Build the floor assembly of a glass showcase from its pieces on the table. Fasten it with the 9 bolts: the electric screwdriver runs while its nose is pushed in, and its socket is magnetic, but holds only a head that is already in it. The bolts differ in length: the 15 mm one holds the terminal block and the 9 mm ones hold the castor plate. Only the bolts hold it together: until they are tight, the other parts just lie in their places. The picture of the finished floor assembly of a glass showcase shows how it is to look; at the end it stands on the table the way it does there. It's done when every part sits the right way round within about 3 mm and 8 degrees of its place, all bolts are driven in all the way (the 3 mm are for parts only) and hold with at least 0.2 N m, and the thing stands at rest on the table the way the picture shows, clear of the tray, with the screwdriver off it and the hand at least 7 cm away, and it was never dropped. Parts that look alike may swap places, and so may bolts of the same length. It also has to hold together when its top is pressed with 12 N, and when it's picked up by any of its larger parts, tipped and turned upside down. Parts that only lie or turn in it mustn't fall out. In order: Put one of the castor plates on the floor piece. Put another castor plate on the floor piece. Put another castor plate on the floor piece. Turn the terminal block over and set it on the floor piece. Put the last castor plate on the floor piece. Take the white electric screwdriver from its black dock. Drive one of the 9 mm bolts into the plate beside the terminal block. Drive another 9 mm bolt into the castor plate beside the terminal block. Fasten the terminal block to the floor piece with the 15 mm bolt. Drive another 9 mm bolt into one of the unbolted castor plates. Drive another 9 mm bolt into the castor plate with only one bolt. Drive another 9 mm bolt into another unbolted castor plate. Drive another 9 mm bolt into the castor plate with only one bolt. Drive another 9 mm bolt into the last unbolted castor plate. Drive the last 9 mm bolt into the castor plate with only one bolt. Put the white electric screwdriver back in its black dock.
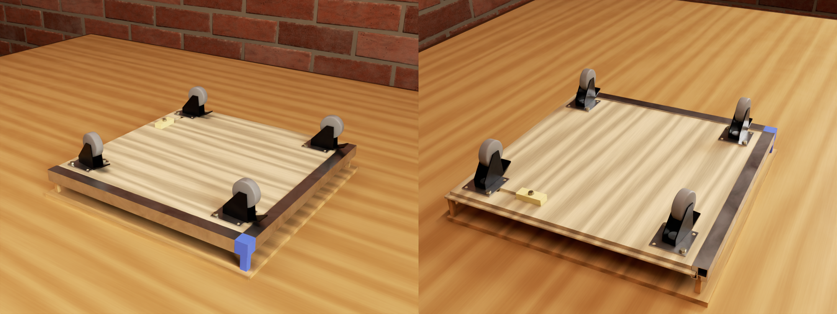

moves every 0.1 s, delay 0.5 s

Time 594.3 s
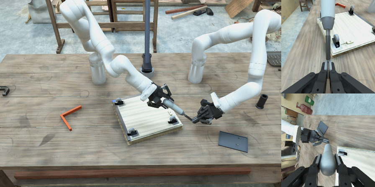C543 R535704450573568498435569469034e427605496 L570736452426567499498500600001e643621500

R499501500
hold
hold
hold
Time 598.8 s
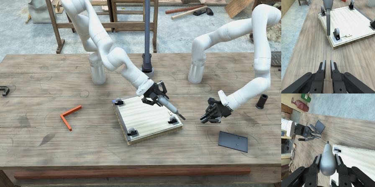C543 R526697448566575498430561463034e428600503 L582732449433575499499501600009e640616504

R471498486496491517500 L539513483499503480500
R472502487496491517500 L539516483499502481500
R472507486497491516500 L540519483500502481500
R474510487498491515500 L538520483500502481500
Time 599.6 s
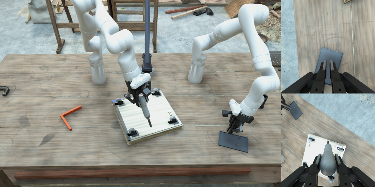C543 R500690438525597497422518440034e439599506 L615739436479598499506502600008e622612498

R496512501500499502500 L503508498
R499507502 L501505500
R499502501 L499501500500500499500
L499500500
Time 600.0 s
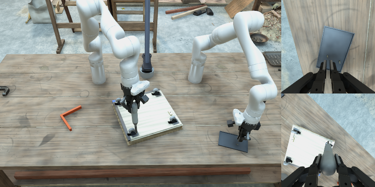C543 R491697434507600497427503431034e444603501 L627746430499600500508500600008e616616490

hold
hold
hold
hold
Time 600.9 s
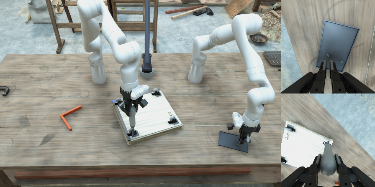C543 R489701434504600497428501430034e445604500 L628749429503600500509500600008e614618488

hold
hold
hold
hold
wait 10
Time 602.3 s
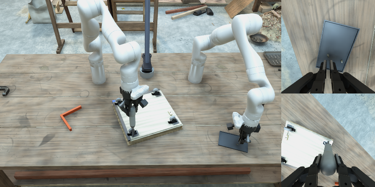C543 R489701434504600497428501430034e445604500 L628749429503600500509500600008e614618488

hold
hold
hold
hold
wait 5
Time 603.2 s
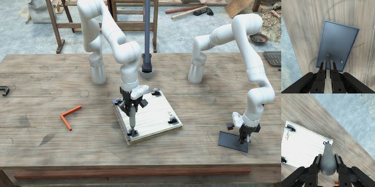C543 R489701434504600497428501430034e445604500 L628749429503600500509500600008e614618488

hold
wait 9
R500501501 L500501500
R499502502 L501503500
R499503503 L501506501
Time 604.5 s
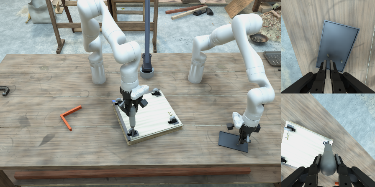C543 R489701434504600497428501430034e445604500 L628749429503600500509500600008e614618488

R499501501 L501508501
R499501501 L500509500
L500510500
R499500500 L500509500
R499499499 L500507500
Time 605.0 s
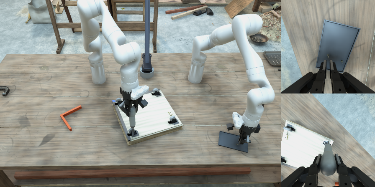C543 R489702434504600497428501430034e445604500 L629750429503600500509500600008e614619488

L500504500
R500500498500500501500 L499503500
R502500499
R502499500499500501500
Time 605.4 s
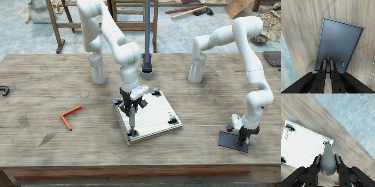C543 R489703435505600497428501430034e444603501 L629754429503600500509499600008e615620486

R501499502
R500498502
R499499502
R498499501
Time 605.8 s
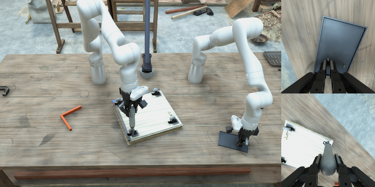C543 R489703434504600498429502430034e444604500 L629755429503600500509500600008e615622485

R499499500
R499499499
R500500499
R500501499
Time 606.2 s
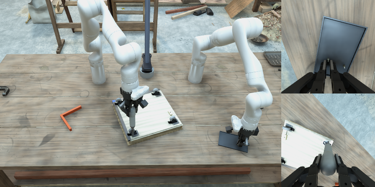C543 R489703435504600497428501430034e445604501 L629755429503600500509500600008e615622485

hold
hold
hold
hold
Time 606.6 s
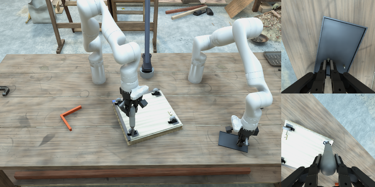C543 R489703435504600497429501430034e444603501 L629755429503600500509500600008e615622485

hold
hold
hold
hold
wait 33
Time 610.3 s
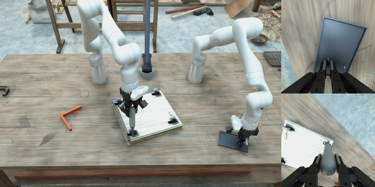C543 R489704435504600497429501430034e445604501 L629755429503600500509500600008e615622485

hold
R500500500
R500503500
R500505500
R500506500
R500509500
R499510500
R499510500
R499509500 L500501500500500500495
hold
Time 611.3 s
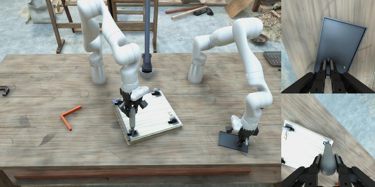C543 R489704435504600497428501430034e445604500 L629755429503600500509500600008e615622485

L500501500500500500495
L500498500
hold
L500500500
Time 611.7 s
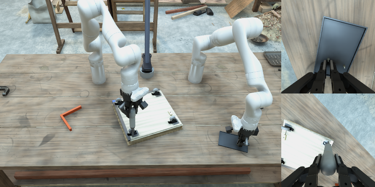C543 R489705435504600497429501430034e445604500 L629755429503600500509500600008e615622485

L500499500
L500496500
L500491500
L499487500500500501500
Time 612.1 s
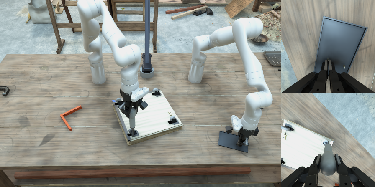C543 R489705435504600497429501430034e445604500 L628755429503600500509499600001e615622485

L496484501501500503500
L492481502502501504500
L488480504503501506500
L484479505503501508500
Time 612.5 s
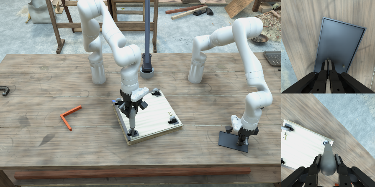C543 R489705435504600497429501430034e445604500 L628755430503600500509500600001e615621486

L482479507504501510500
L477480508504502512500
L476479508504502513500
L476481509504502513500e509500503
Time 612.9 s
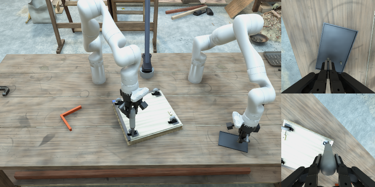C543 R489705435504600497429501430034e445604500 L627748430500600501510499600001e615618489

L476483508504502513500
L475487508505502513500
L476489509505502513500
L475492510504502513500
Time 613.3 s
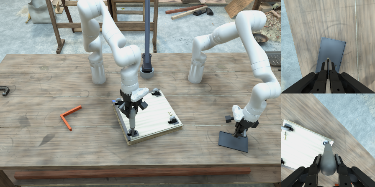C543 R489706435504600497429501430034e445604500 L619739433487599506512495599001e619616492

L475493509504502513500
L475495509504502513500
L476496508504502514500
L476498508503501514500
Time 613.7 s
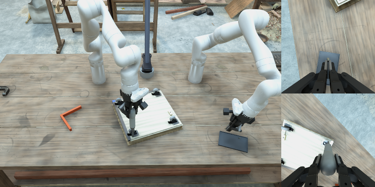C543 R489706435504600497429501430034e445604500 L609732436470594512516492598001e623616493

L476501509504502513500
L476502509503502513500
L477505509503501513500
L477507508503501513500
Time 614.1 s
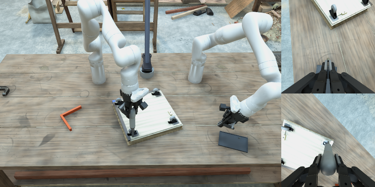C543 R489706435504600497429501430034e445604500 L598729441454587519521490597001e627619492

L475509508504501513500
L476511508504501513500
L478513509503501513500
R499502500 L479512508502501512500
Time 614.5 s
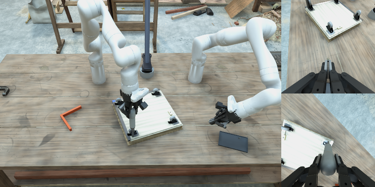C543 R489706435504600497429501430034e445604500 L588729444439576525525489596001e633625490

R499496500 L482511507502501510500
R499491500 L487508504501500507500
R500488500 L492506503501500504500
R500480499 L497502501500500502500
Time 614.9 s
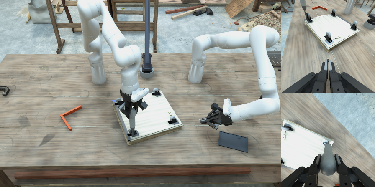C543 R489706435504600497429501430034e445604500 L578732448427562529529489595001e638634486

R503478498
R507476500
R512474500
R514479501
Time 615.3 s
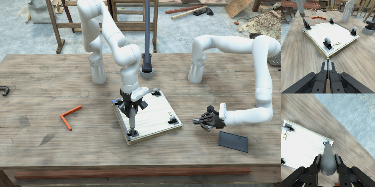C543 R489705435504600497429501430034e445604500 L571737451419550532532491594001e642643483

R510489501
R505497501
hold
hold
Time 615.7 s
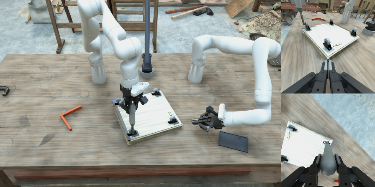C543 R490696434504600497428500430034e445603501 L570737451418548532532491594001e643645482

hold
hold
hold
hold
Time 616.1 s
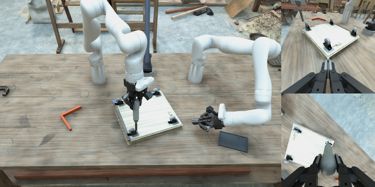C543 R494691434504600497429500430034e448604501 L570737451419548532532491594001e642645482

hold
hold
hold
hold
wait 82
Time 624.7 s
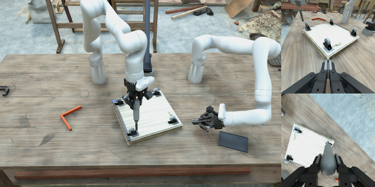C543 R494691434504600497429500430034e448604501 L570737451419548532532491594001e642645482

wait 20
R501498500
R505496501500499499500
R511493503500498498500
R522489507500496496500
R532486510500495495500
R540485513500494494500
R544488514499493494500
R544491515499493494500
R544493515499492493500
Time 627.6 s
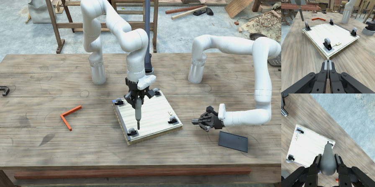C543 R497689435506600497430502429034e448604501 L570737451419548532532491594001e642645482

R544496515499492493500
R544500515498493493500
R544505515498493493500
R543508514498493493500
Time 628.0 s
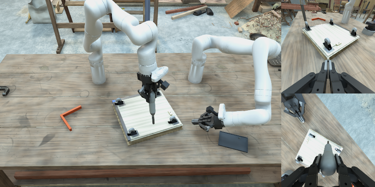C543 R514684440514599497437507423034e452604502 L570737451419548532532491594001e642645482

R539511513499494494500
R533512511499495495500
R523513507499497496500
R514512503499498497500
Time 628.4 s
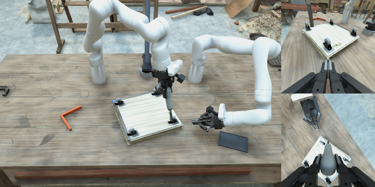C543 R533683446524597497447511416034e457606503 L570737451419548532532491594001e642645482

R506508501
R503504500
hold
hold
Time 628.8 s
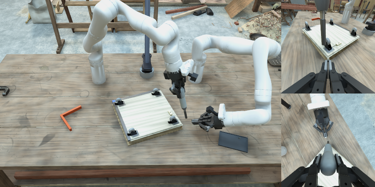C543 R548688451531595498455513412034e462608502 L570737451419548532532491594001e642645482

hold
hold
hold
hold
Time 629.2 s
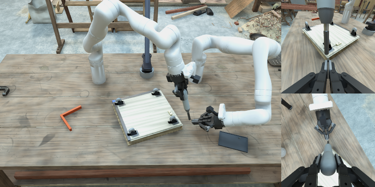C543 R551692452533594497456513411034e463609502 L570737451419548532532491594001e643645482

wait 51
R502500500
R505501500
R507501501
R506501501
R504500500
R502501500
R501501502
R500500503
